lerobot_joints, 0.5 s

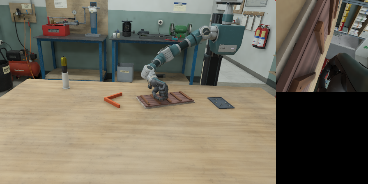R joints 24 59 -14 53 128 -52 -155, 617 -544 39, 86 -21 -46, 24 97 0, 0, tips 17 39 106, 19 52 108, 6 43 71, -10 41 64, -21 39 58. Torso joints 609. Base. Camera 1683 -706 527, -92 3 -38, 2 100 4
{"j1.pos": 23.8, "j2.pos": 59.1, "j3.pos": -13.9, "j4.pos": 53.0, "j5.pos": 127.9, "j6.pos": -51.7, "j7.pos": -154.7, "grip.pos": 0, "thumb_x.pos": 17.2, "thumb_y.pos": 39.5, "thumb_z.pos": 106.3, "index_x.pos": 19.0, "index_y.pos": 52.1, "index_z.pos": 108.2, "middle_x.pos": 6.3, "middle_y.pos": 43.3, "middle_z.pos": 71.2, "ring_x.pos": -9.6, "ring_y.pos": 40.9, "ring_z.pos": 63.7, "little_x.pos": -21.3, "little_y.pos": 39.1, "little_z.pos": 57.9, "t1.pos": 608.7, "forward.pos": 0.0, "left.pos": 0.0, "turn_left.pos": 0.0}

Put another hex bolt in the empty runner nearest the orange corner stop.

{"j1.pos": 24.0, "j2.pos": 58.4, "j3.pos": -13.7, "j4.pos": 51.9, "j5.pos": 127.8, "j6.pos": -52.1, "j7.pos": -155.6, "grip.pos": 0, "thumb_x.pos": 17.4, "thumb_y.pos": 40.4, "thumb_z.pos": 105.9, "index_x.pos": 19.0, "index_y.pos": 50.3, "index_z.pos": 107.3, "middle_x.pos": 5.8, "middle_y.pos": 43.6, "middle_z.pos": 70.6, "ring_x.pos": -9.7, "ring_y.pos": 40.9, "ring_z.pos": 63.7, "little_x.pos": -21.2, "little_y.pos": 39.1, "little_z.pos": 58.0, "t1.pos": 608.7, "forward.pos": 0.0, "left.pos": 0.1, "turn_left.pos": 0.0}
